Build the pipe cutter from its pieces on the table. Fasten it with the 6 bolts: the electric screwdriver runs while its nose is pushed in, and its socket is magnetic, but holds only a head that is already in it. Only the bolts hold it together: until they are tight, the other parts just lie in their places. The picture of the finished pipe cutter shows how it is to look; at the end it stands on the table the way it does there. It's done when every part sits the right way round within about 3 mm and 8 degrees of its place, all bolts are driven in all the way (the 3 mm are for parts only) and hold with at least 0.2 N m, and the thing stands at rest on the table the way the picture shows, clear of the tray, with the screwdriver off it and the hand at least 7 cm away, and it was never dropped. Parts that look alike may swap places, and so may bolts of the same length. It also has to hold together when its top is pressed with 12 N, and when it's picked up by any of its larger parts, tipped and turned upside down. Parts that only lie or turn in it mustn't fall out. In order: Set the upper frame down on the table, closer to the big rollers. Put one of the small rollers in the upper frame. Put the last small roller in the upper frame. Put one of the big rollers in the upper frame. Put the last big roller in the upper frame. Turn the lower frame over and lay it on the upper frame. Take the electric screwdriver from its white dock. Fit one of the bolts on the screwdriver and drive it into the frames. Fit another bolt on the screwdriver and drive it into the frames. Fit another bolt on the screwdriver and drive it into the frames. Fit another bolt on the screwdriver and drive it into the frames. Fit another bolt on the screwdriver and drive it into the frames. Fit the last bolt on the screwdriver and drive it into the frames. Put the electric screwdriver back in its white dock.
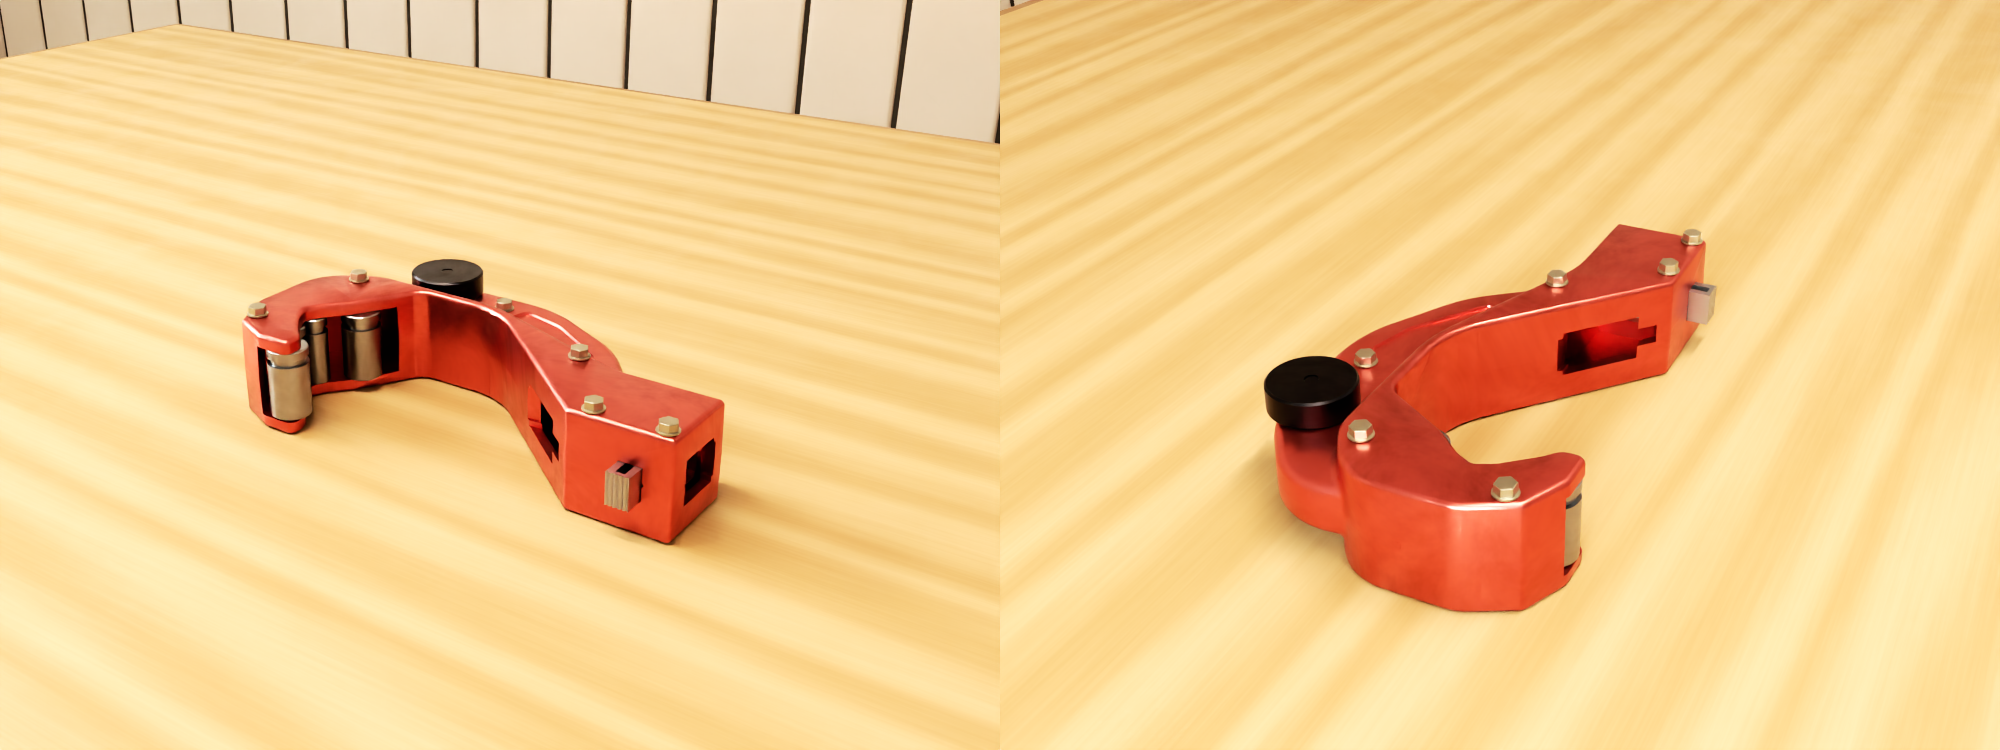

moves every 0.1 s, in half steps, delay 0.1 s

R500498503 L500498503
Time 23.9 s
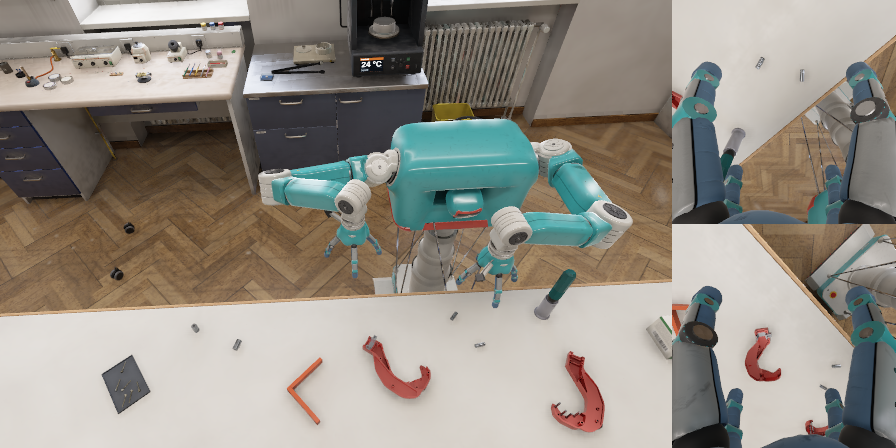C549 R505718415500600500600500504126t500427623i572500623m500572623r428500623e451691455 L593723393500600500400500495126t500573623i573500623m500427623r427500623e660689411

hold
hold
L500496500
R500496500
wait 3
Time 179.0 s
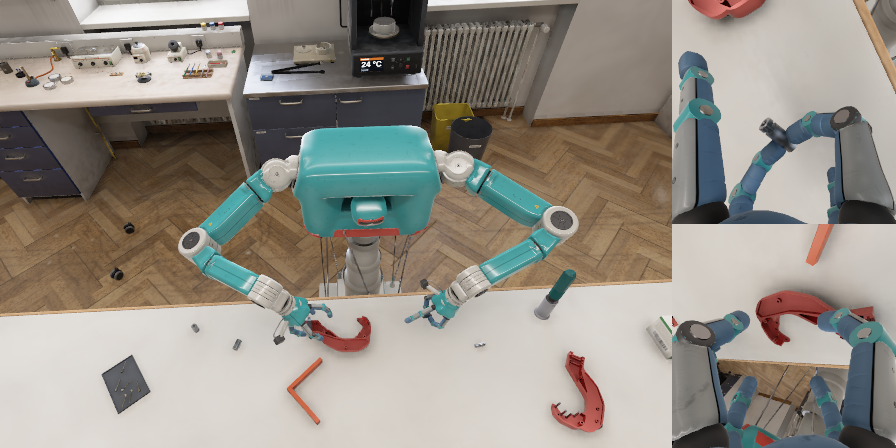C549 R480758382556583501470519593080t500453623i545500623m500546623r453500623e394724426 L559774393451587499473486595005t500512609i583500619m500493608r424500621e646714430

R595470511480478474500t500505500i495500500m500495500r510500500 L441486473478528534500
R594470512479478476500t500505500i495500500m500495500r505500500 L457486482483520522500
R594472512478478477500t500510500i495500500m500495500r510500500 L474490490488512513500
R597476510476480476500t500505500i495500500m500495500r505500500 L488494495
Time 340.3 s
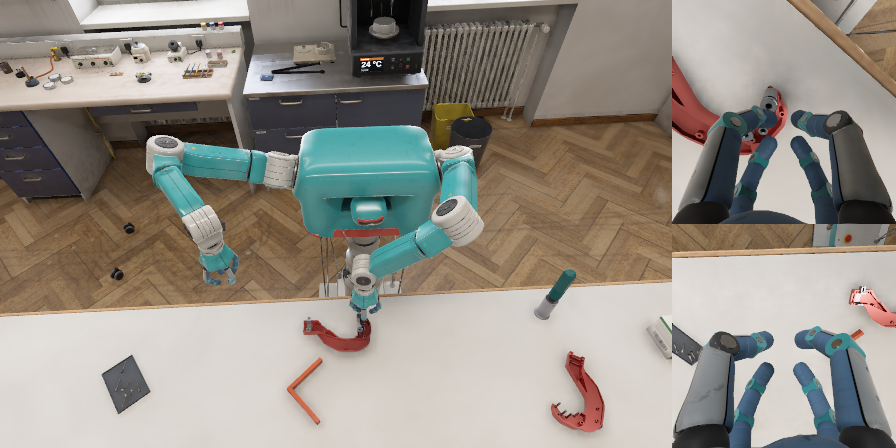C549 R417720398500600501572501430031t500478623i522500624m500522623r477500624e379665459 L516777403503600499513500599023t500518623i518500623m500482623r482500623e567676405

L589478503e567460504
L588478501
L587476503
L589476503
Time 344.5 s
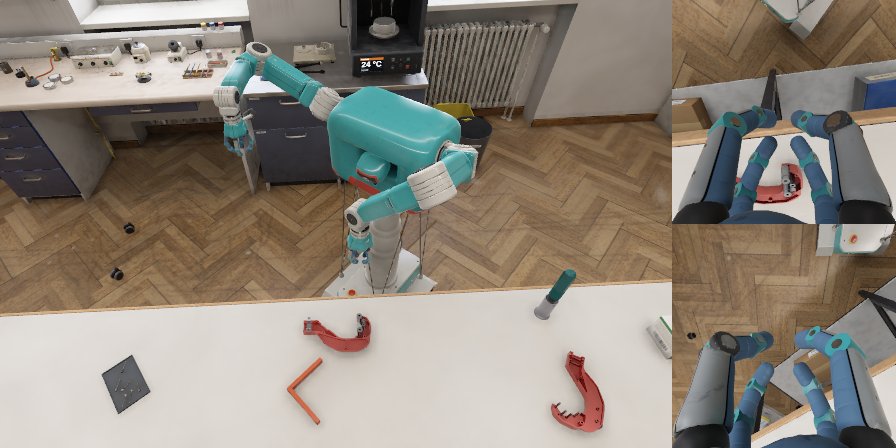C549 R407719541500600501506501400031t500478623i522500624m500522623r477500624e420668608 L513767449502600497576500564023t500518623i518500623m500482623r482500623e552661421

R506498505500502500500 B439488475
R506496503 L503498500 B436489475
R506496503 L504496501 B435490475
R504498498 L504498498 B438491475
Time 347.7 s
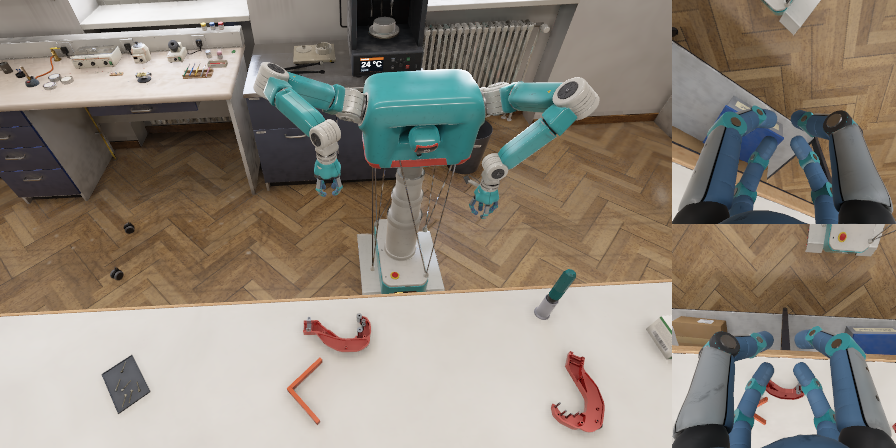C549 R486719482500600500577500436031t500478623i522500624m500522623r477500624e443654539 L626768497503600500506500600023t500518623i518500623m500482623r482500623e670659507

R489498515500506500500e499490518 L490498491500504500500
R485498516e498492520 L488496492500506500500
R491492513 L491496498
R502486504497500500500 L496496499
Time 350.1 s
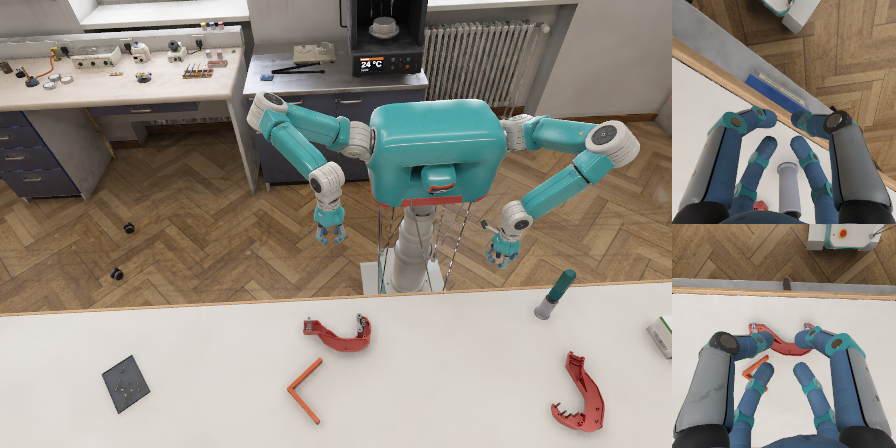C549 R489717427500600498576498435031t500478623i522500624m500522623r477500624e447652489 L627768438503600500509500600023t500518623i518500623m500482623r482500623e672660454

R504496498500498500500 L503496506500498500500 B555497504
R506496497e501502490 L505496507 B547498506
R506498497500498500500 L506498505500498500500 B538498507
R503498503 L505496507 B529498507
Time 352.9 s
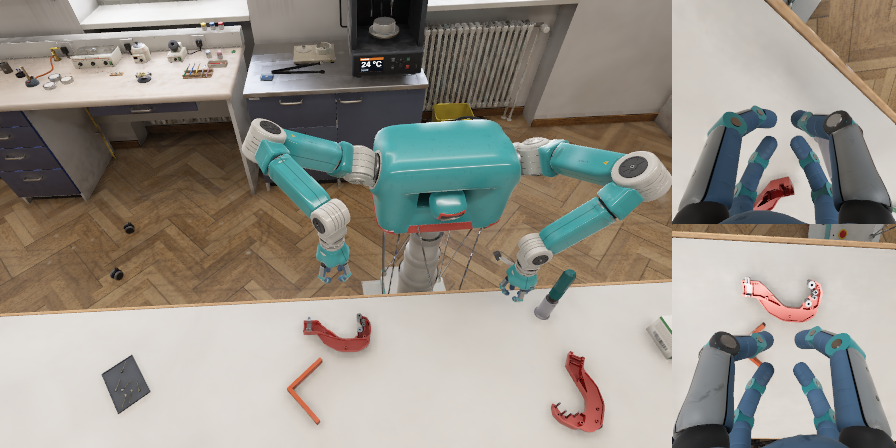C549 R492717397500600498576499435031t500478623i522500624m500522623r477500624e449652456 L630768411503600500508500600023t500518623i518500623m500482623r482500623e675660423

hold
hold
hold
hold
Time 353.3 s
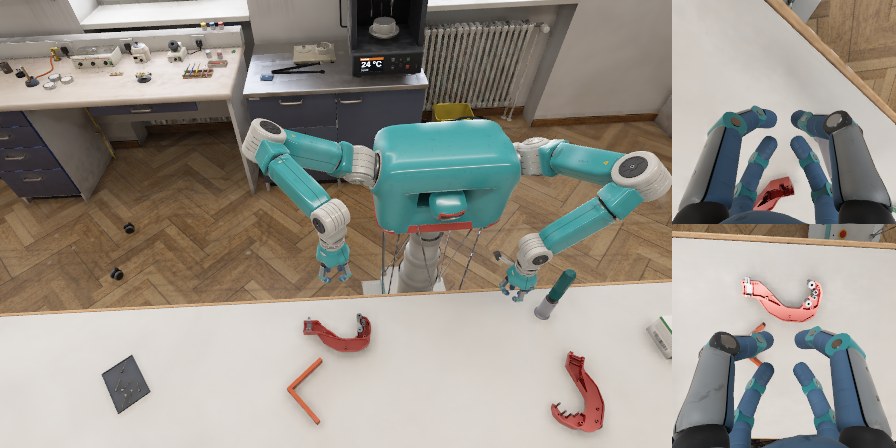C549 R492717397500600498576499435031t500478623i522500624m500522623r477500624e449652456 L630768411503600500508500600023t500518623i518500623m500482623r482500623e675660423

hold
hold
hold
hold
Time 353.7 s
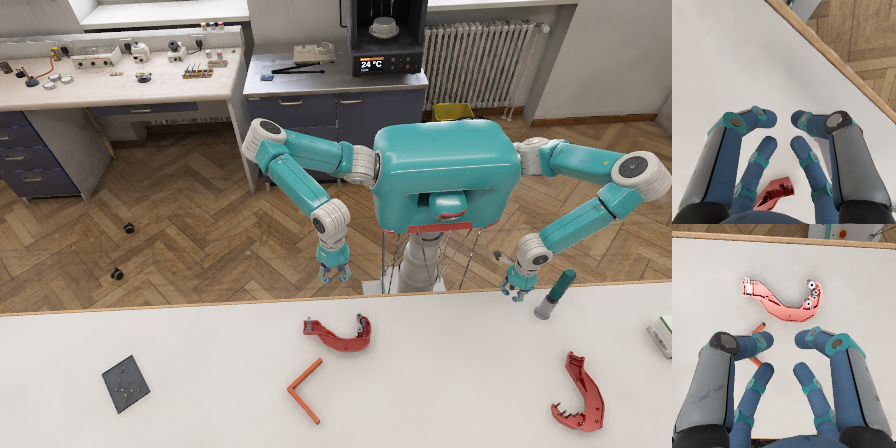C549 R492717397500600498576499435031t500478623i522500624m500522623r477500624e449652456 L630768411503600500508500600023t500518623i518500623m500482623r482500623e675660423

hold
hold
hold
hold
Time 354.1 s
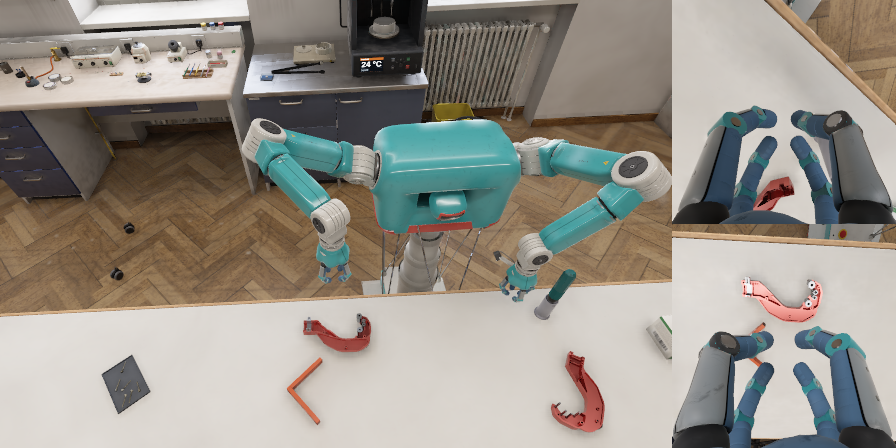C549 R492717397500600498576499435031t500478623i522500624m500522623r477500624e449652456 L630768411503600500508500600023t500518623i518500623m500482623r482500623e675660423

hold
hold
hold
hold
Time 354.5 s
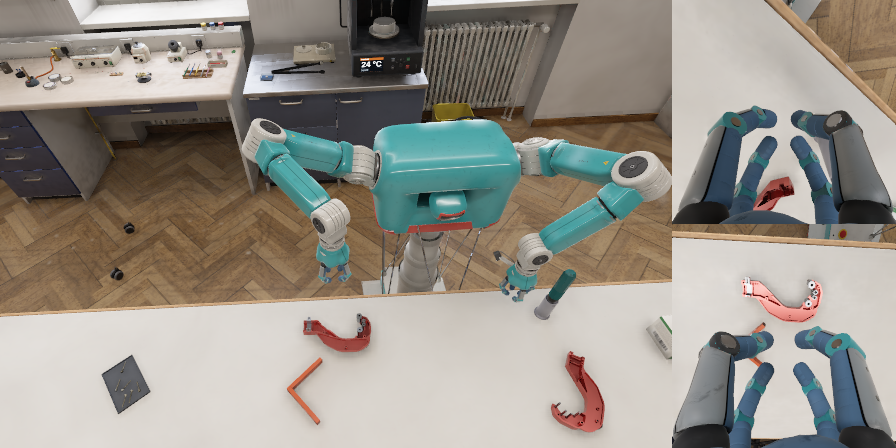C549 R492717397500600498576499435031t500478623i522500624m500522623r477500624e449652456 L630768411503600500508500600023t500518623i518500623m500482623r482500623e675660423

hold
hold
hold
hold
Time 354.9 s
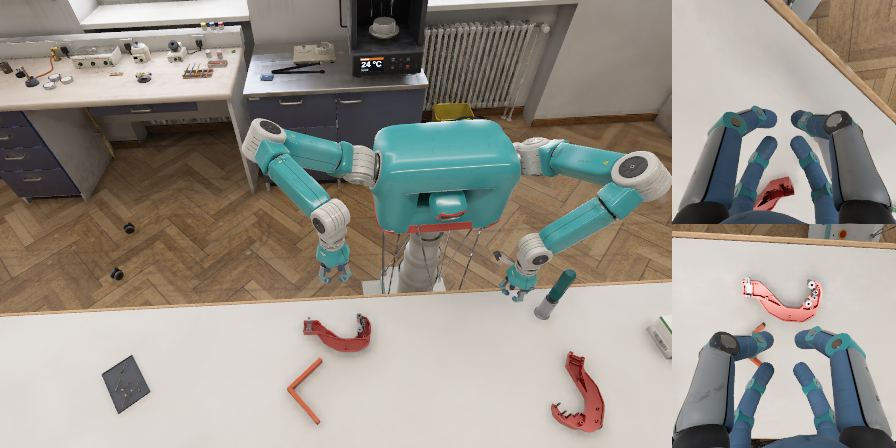C549 R492717397500600498576499435031t500478623i522500624m500522623r477500624e449652456 L630768411503600500508500600023t500518623i518500623m500482623r482500623e675660423

hold
hold
hold
hold
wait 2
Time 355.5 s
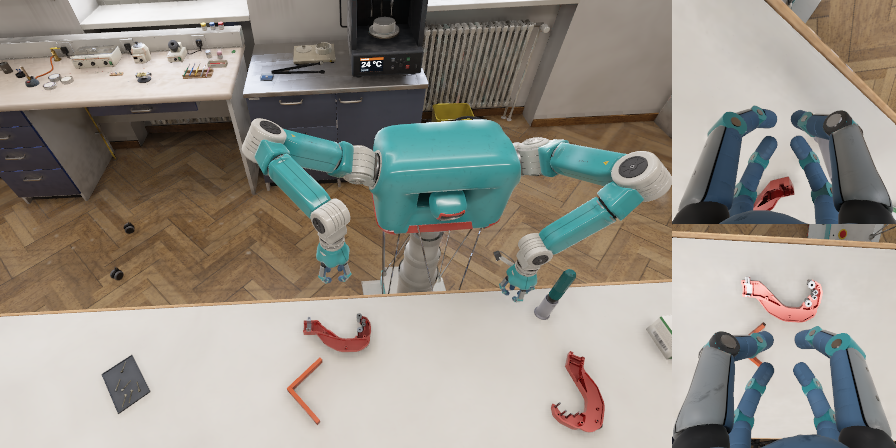C549 R492717397500600498576499435031t500478623i522500624m500522623r477500624e449652456 L630768411503600500508500600023t500518623i518500623m500482623r482500623e675660423

hold
hold
hold
hold
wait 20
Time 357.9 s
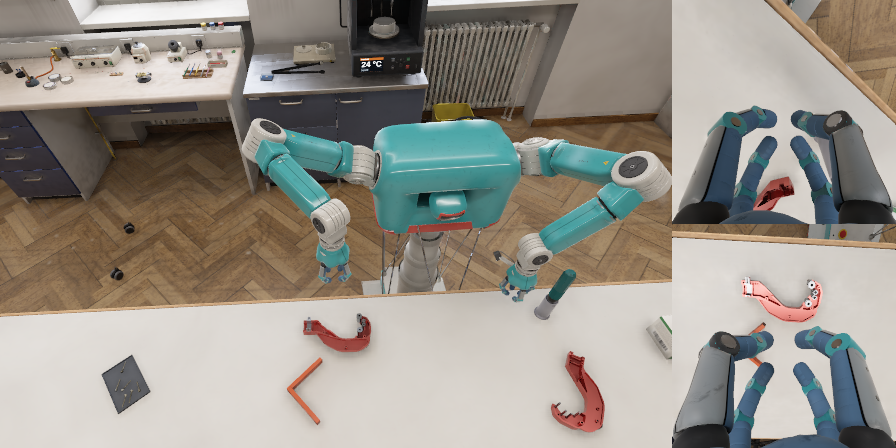C549 R492717397500600498576499435031t500478623i522500624m500522623r477500624e449652456 L630768411503600500508500600023t500518623i518500623m500482623r482500623e675660423

hold
hold
hold
hold
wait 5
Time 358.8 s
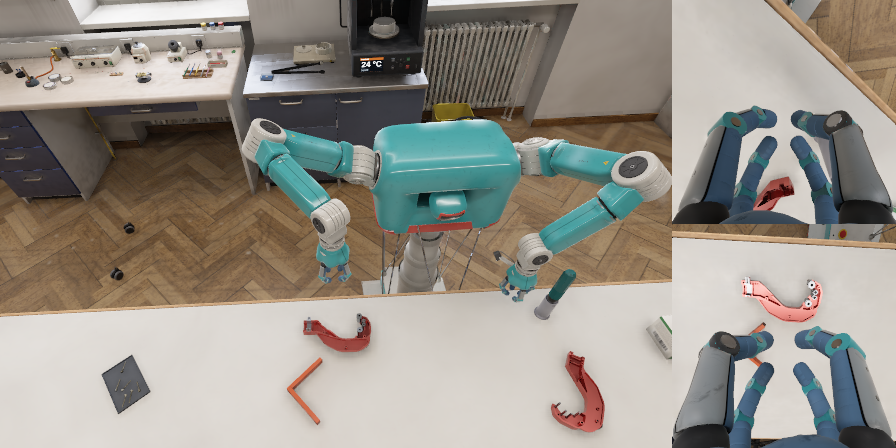C549 R492717397500600498576499435031t500478623i522500624m500522623r477500624e449652456 L630768411503600500508500600023t500518623i518500623m500482623r482500623e675660423

hold
hold
hold
hold
hold
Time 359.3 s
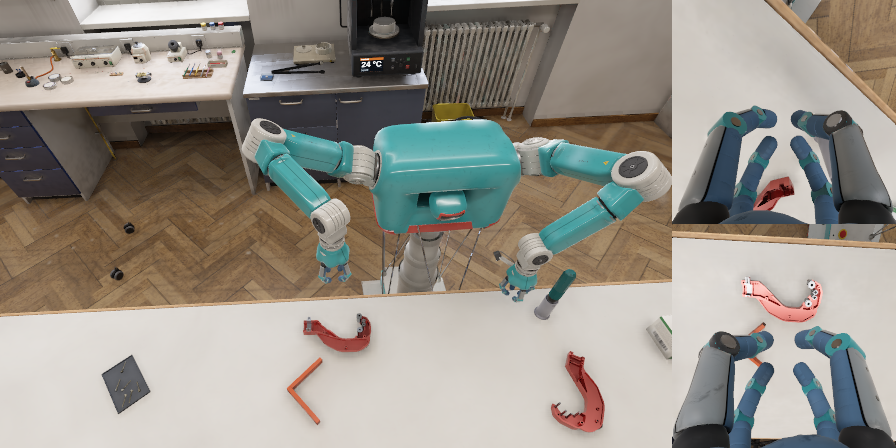C549 R492717397500600498576499435031t500478623i522500624m500522623r477500624e449652456 L630768411503600500508500600023t500518623i518500623m500482623r482500623e675660423

hold
hold
hold
hold
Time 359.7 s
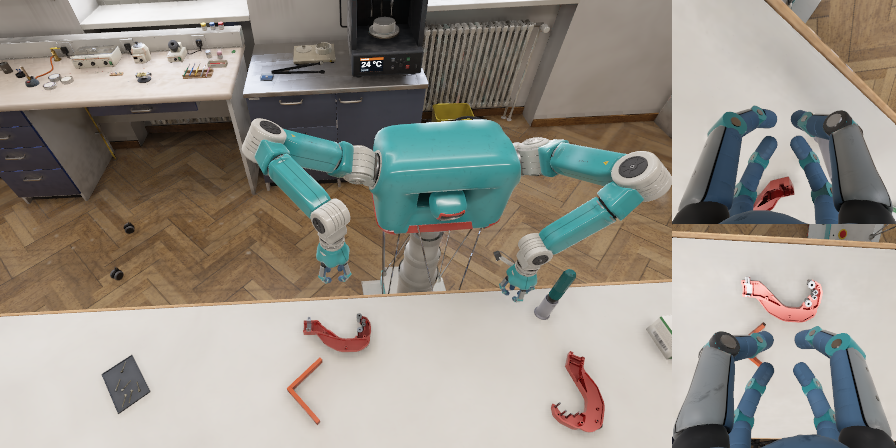C549 R492717397500600498576499435031t500478623i522500624m500522623r477500624e449652456 L630768411503600500508500600023t500518623i518500623m500482623r482500623e675660423

hold
hold
hold
hold
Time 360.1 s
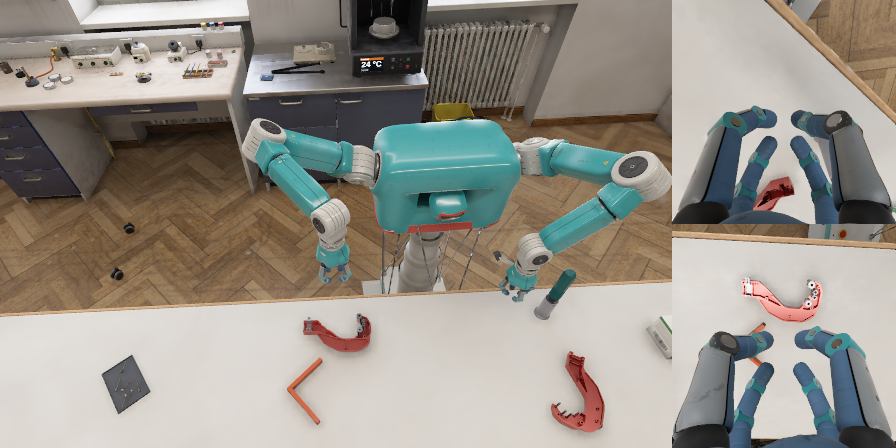C549 R492717397500600498576499435031t500478623i522500624m500522623r477500624e449652456 L630768411503600500508500600023t500518623i518500623m500482623r482500623e675660423

hold
hold
hold
hold
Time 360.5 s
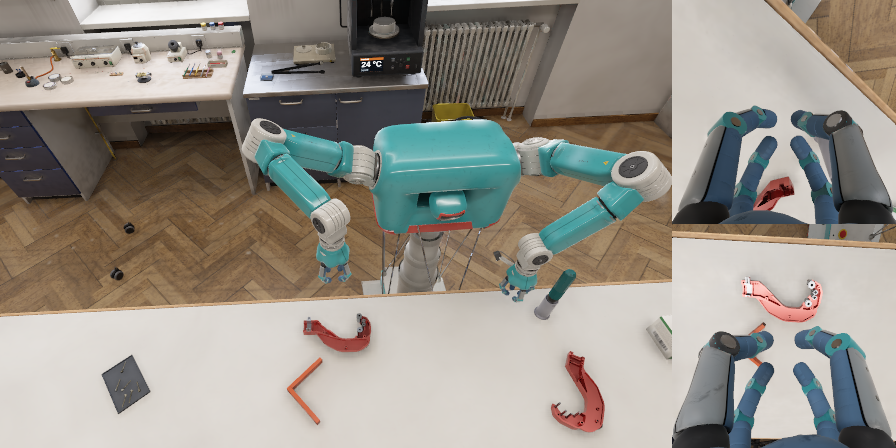C549 R492717397500600498576499435031t500478623i522500624m500522623r477500624e449652456 L630768411503600500508500600023t500518623i518500623m500482623r482500623e675660423

hold
hold
hold
hold
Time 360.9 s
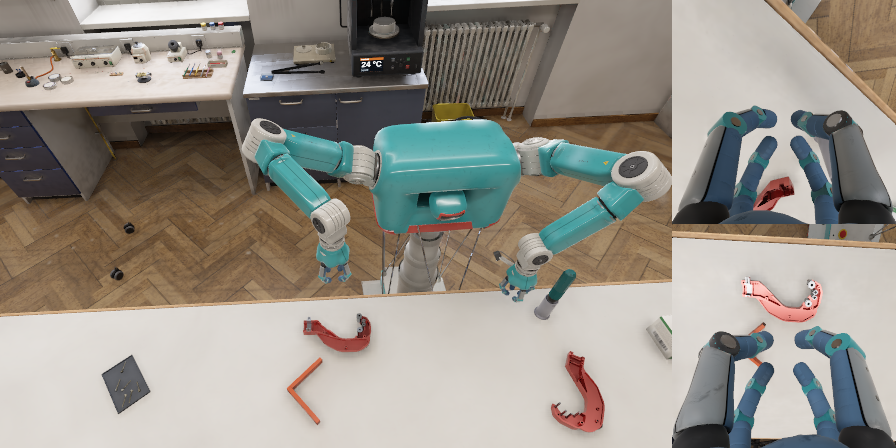C549 R492717397500600498576499435031t500478623i522500624m500522623r477500624e449652456 L630768411503600500508500600023t500518623i518500623m500482623r482500623e675660423

hold
hold
hold
hold
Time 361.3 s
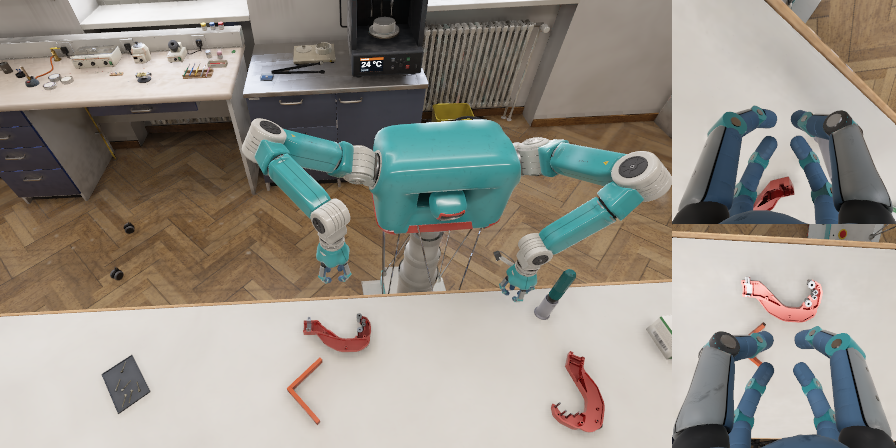C549 R492717397500600498576499435031t500478623i522500624m500522623r477500624e449652456 L630768411503600500508500600023t500518623i518500623m500482623r482500623e675660423

hold
hold
hold
hold
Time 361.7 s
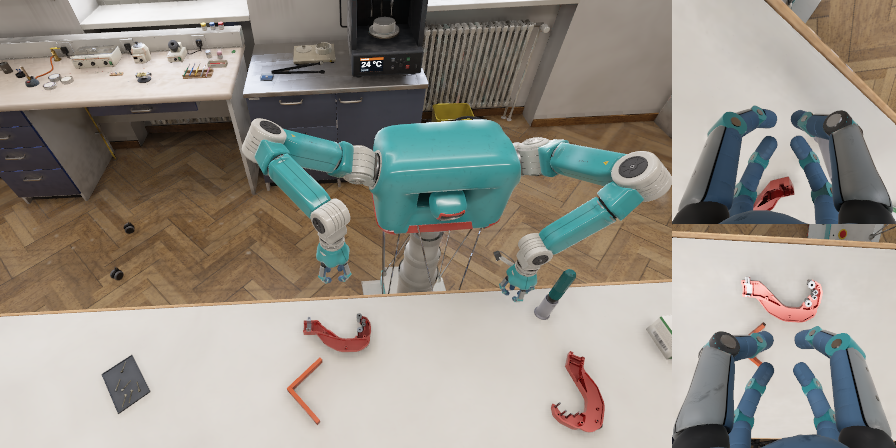C549 R492717397500600498576499435031t500478623i522500624m500522623r477500624e449652456 L630768411503600500508500600023t500518623i518500623m500482623r482500623e675660423

hold
hold
hold
hold
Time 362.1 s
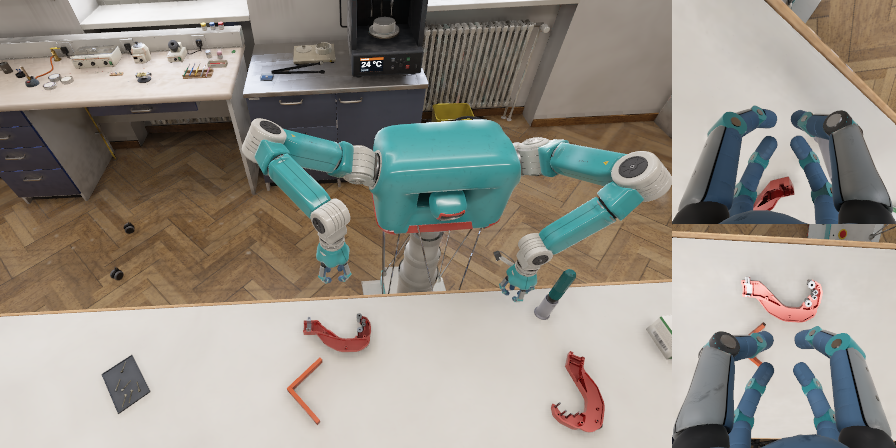C549 R492717397500600498576499435031t500478623i522500624m500522623r477500624e449652456 L630768411503600500508500600023t500518623i518500623m500482623r482500623e675660423

hold
hold
hold
hold
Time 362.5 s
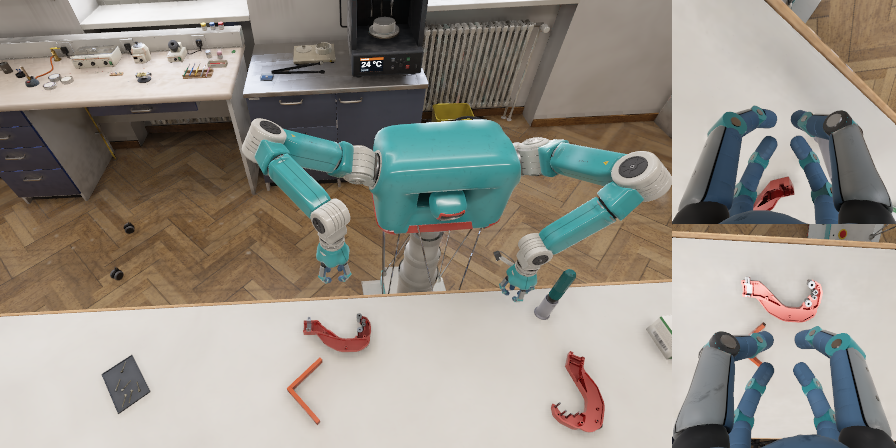C549 R492717397500600498576499435031t500478623i522500624m500522623r477500624e449652456 L630768411503600500508500600023t500518623i518500623m500482623r482500623e675660423

hold
hold
hold
hold
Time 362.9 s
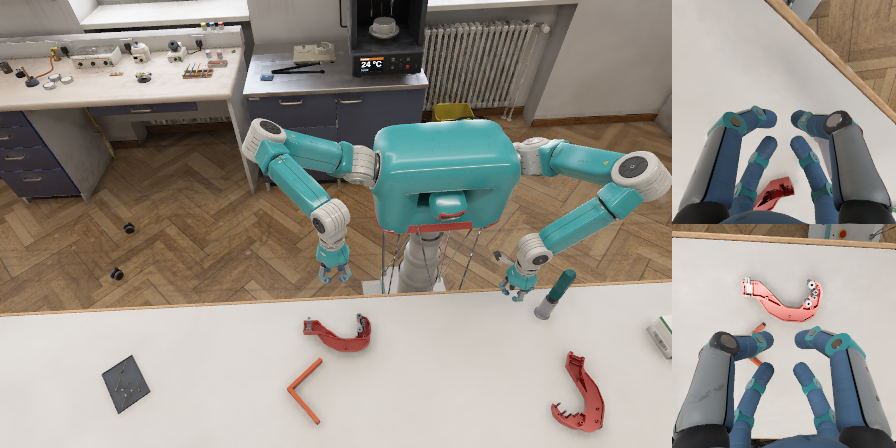C549 R492717397500600498576499435031t500478623i522500624m500522623r477500624e449652456 L630768411503600500508500600023t500518623i518500623m500482623r482500623e675660423

hold
hold
hold
hold
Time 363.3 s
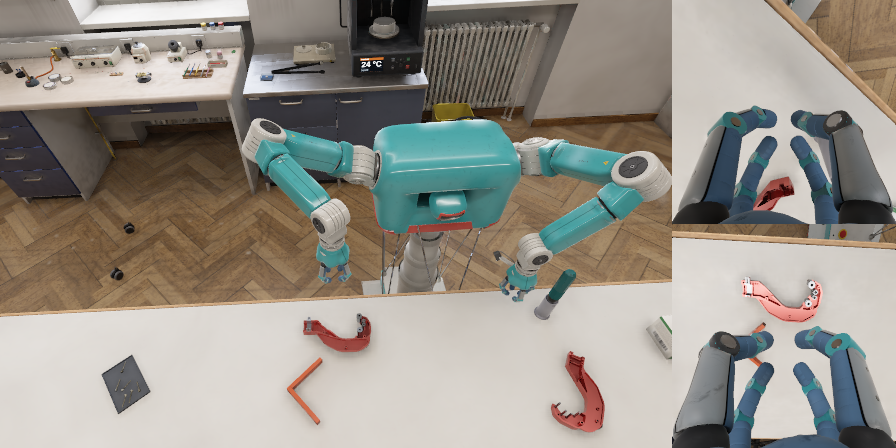C549 R492717397500600498576499435031t500478623i522500624m500522623r477500624e449652456 L630768411503600500508500600023t500518623i518500623m500482623r482500623e675660423

hold
hold
hold
hold
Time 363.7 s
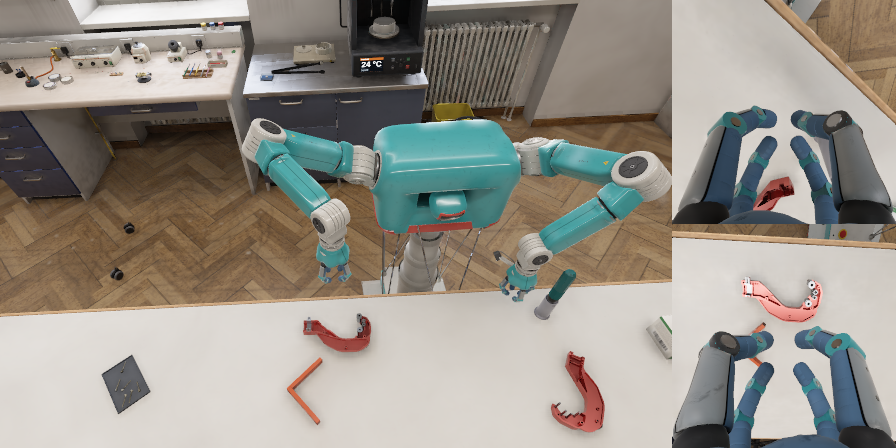C549 R492717397500600498576499435031t500478623i522500624m500522623r477500624e449652456 L630768411503600500508500600023t500518623i518500623m500482623r482500623e675660423

hold
hold
hold
hold
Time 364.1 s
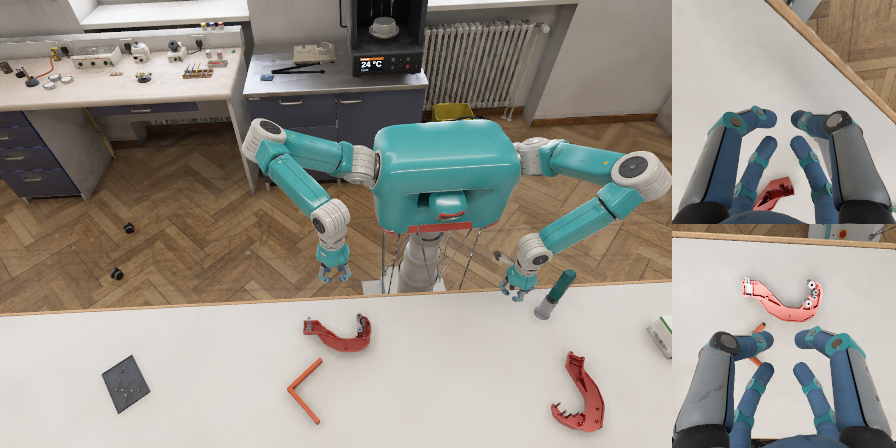C549 R492717397500600498576499435031t500478623i522500624m500522623r477500624e449652456 L630768411503600500508500600023t500518623i518500623m500482623r482500623e675660423

hold
hold
hold
hold
